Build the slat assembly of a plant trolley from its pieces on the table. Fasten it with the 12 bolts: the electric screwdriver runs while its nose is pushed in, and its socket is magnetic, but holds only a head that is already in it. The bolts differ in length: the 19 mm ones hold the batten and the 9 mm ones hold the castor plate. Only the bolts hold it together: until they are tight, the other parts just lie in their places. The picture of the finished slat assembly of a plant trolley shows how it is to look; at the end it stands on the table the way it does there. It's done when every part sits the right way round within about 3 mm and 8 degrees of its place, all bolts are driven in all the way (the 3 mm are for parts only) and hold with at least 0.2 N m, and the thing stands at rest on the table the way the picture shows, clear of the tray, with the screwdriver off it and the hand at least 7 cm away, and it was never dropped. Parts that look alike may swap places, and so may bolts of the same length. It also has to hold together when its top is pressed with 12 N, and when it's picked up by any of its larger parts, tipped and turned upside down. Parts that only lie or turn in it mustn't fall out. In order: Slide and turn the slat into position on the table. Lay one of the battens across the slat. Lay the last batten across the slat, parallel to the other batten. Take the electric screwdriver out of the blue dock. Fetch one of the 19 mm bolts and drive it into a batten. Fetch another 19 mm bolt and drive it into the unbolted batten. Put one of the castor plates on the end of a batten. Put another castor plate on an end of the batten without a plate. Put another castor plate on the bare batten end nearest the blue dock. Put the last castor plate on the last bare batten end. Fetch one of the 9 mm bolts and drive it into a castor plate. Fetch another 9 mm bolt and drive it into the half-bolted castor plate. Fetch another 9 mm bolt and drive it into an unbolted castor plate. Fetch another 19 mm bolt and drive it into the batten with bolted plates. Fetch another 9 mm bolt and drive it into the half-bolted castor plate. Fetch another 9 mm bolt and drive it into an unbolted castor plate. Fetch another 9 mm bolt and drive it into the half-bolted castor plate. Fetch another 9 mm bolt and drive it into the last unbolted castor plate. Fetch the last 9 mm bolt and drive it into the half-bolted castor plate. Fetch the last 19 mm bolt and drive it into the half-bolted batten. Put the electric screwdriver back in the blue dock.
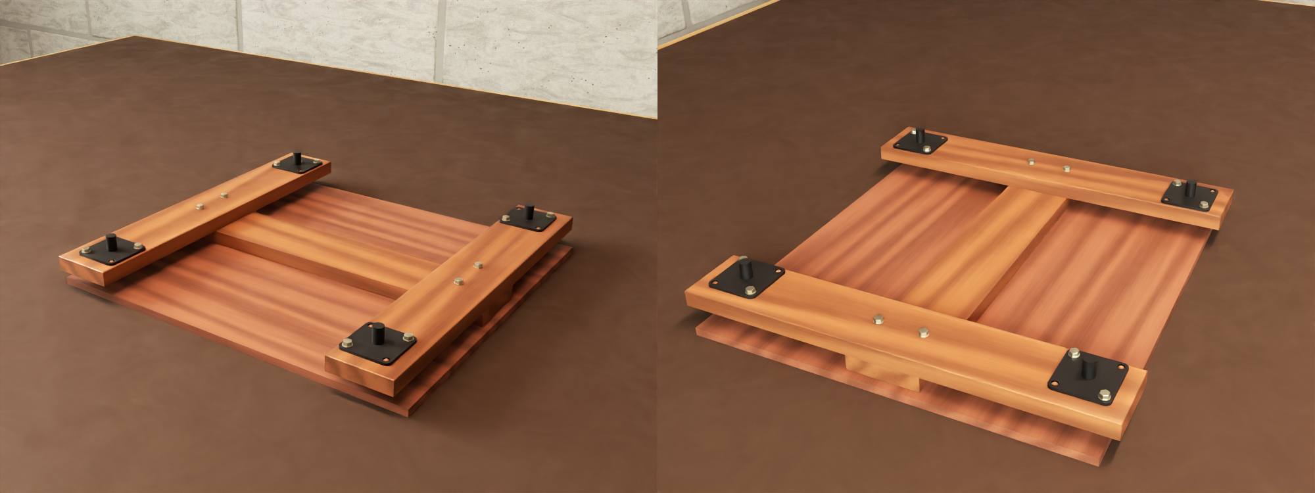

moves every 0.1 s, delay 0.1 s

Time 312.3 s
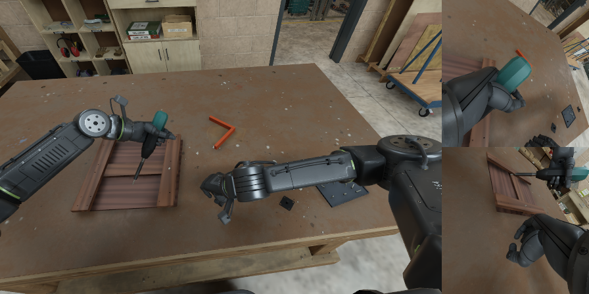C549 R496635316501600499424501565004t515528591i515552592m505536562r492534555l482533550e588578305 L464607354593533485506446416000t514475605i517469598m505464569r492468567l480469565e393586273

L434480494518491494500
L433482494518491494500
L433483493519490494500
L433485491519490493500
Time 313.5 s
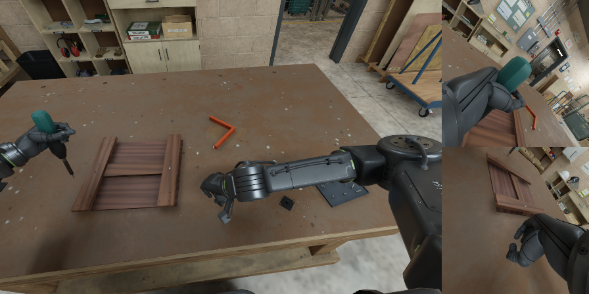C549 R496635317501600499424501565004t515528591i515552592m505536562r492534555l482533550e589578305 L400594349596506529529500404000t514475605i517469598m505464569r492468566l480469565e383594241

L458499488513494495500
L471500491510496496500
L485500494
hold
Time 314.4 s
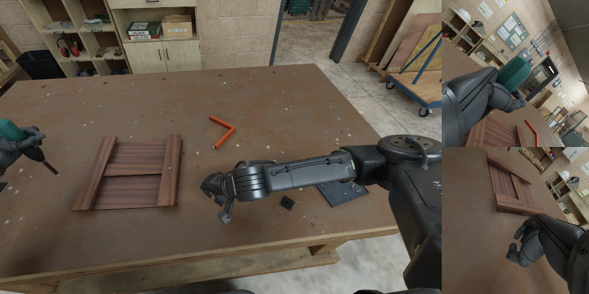C549 R496635317501600499424501565004t515528591i515552592m505536562r492534555l482533550e589578305 L385593345593494535536513408000t514475605i517469598m505464569r492468566l480469565e388601242

hold
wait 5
L501498499
hold
hold
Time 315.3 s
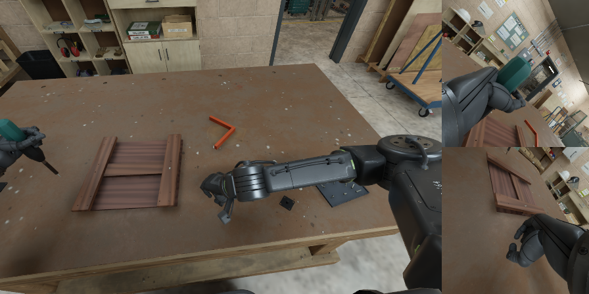C549 R496635317501600499424501565004t515528591i515552592m505536562r492534555l482533550e589578305 L385593345593494535536513408000t514475605i517469598m505464569r492468566l480469565e388601242

hold
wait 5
L504498500
L510499505
L519499511
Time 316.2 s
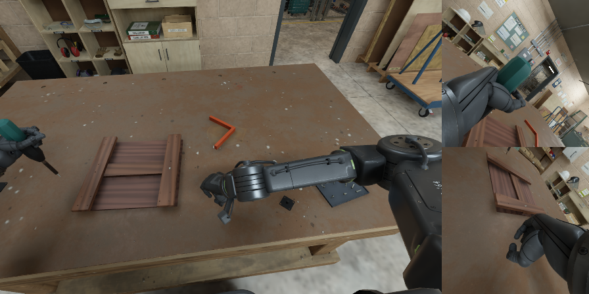C549 R496635317501600499424501565004t515528591i515552592m505536562r492534555l482533550e589578305 L385593345593494535536513408000t514475605i517469598m505464569r492468566l480469565e389601242

L531499521499500501500
L542499528
L547498531e511508518
L547499530
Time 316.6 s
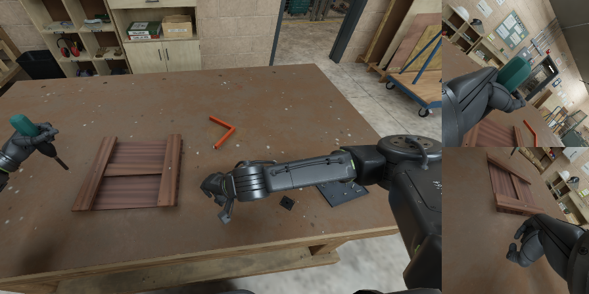C549 R496635317501600499424501565004t515528591i515552592m505536562r492534555l482533550e589578305 L392594351593494535536512407000t514475605i517469598m505464569r492468566l480469565e391603245

L538501524
L528502516
L517505509
L509506503
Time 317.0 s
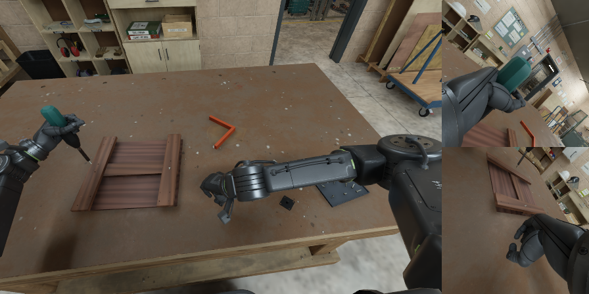C549 R496634316501600499424501565004t515528591i515552592m505536562r492534555l482533550e588577305 L405594359593494535536512407000t514475605i517469598m505464569r492468566l480469565e394605250

hold
hold
L501500499
hold
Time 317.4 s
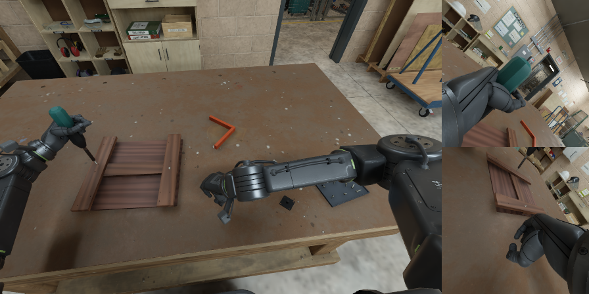C549 R496634316501600499424501565004t515528591i515552592m505536562r492534555l482533550e588577305 L407596360593494535536512407000t514475605i517469598m505464569r492468566l480469565e396606251

hold
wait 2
L502500499
L503503500
L503506500
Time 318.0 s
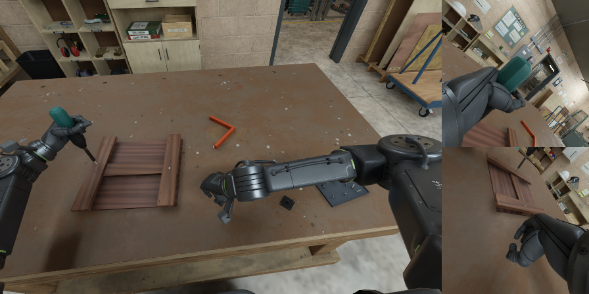C549 R496634316501600499424501565004t515528591i515552592m505536562r492534555l482533550e588577305 L407597360593494536536512407000t514475605i517469598m505464569r492468566l480469565e396606251

L503508500
L503510499
L503510500
L503506500
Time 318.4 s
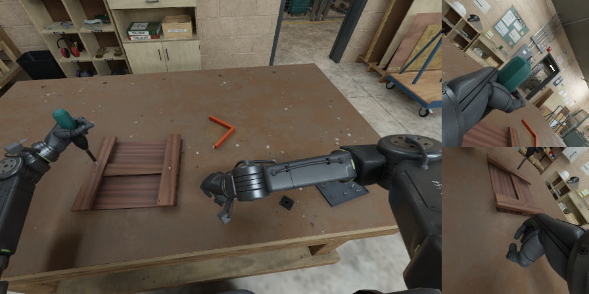C549 R496634317501600499424501565004t515528591i515552592m505536562r492534555l482533550e588578305 L407599361593495536536513408000t514475605i517469598m505464569r492468566l480469565e396607252

hold
hold
hold
L499504499
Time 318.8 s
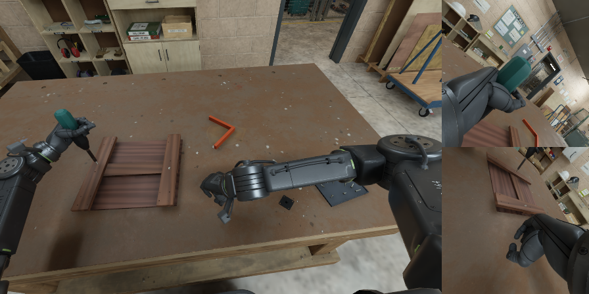C549 R495635317501600499424501565004t515528591i515552592m505536562r492534555l482533550e588578306 L407599361593497536536513407000t514475605i517469598m505464569r492468566l480469565e396607253

hold
L499503499
hold
hold
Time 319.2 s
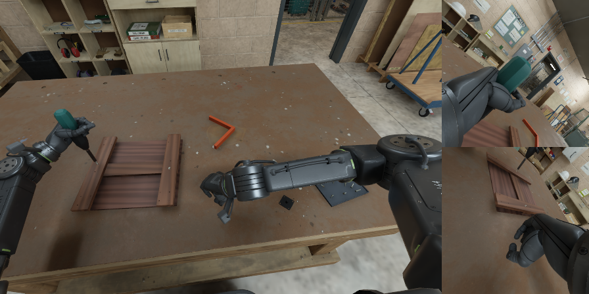C549 R495634317501600499424501565004t515528591i515552592m505536562r492534555l482533550e588578306 L407599361593497536536512407000t514475605i517469598m505464569r492468566l480469565e396607252

L500504498
hold
hold
L501504499
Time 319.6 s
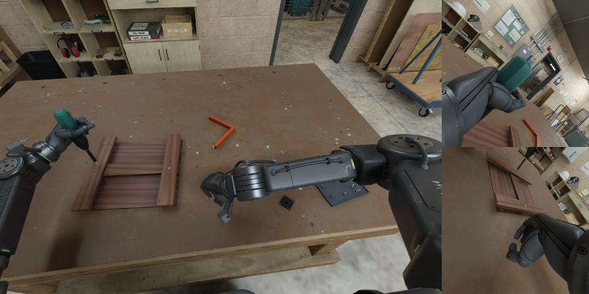C549 R495634317501600499424501565004t515528591i515552592m505536562r492534555l482533550e588578306 L407599361593497536536513407000t514475605i517469598m505464569r492468566l480469565e396607252

hold
hold
L501504500
hold
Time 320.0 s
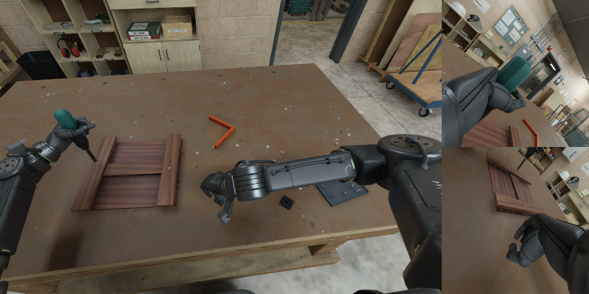C549 R495634317501600499424501565004t515528591i515552592m505536562r492534555l482533550e588578306 L407599361593497536536513407000t514475605i517469598m505464569r492468566l480469565e396607252

hold
L500503500
L499503500
L499498500
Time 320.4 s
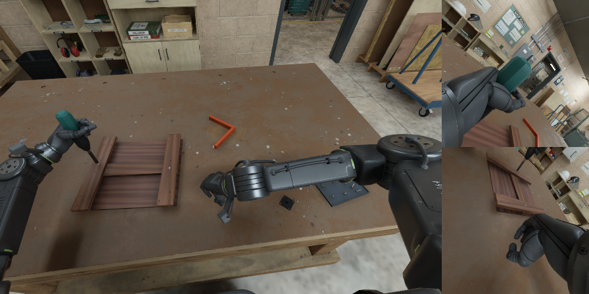C549 R496634317501600499424502565004t515528591i515552592m505536562r492534555l482533550e588577305 L408600361593496536536512407000t514475605i517469598m505464569r492468566l480469565e397607252

L500499498
L500502498
L500504497
L500505497
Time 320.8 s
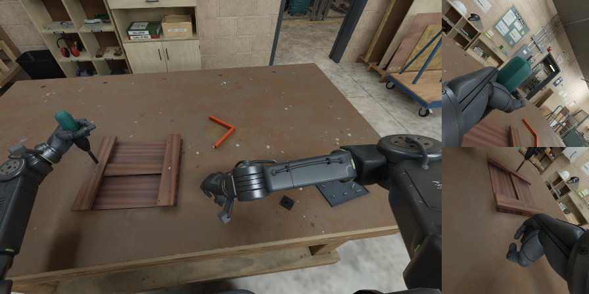C549 R496634317501600499424501565004t515528591i515552592m505536562r492534555l482533550e588577305 L407601361593495536536512407000t514475605i517469598m505464569r492468566l480469565e398608252

L501507497
hold
L502504498
hold
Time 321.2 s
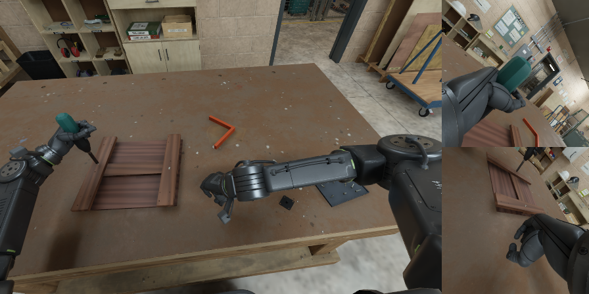C549 R496634317501600499424501565004t515528591i515552592m505536562r492534555l482533550e588577305 L407602361593495535536513407000t514475605i517469598m505464569r492468566l480469565e398608252

hold
hold
hold
hold
